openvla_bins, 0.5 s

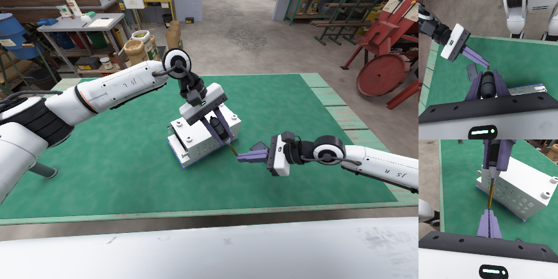R 123 71 537, -69 17 70, 37 -75 55, 2. L 53 -7 473, 51 66 56, -81 58 5, 30. Base. Camera 590, 0 -58 -81

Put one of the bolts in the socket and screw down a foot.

128 128 128 128 128 128 0 131 132 130 128 128 128 0 128 128 128
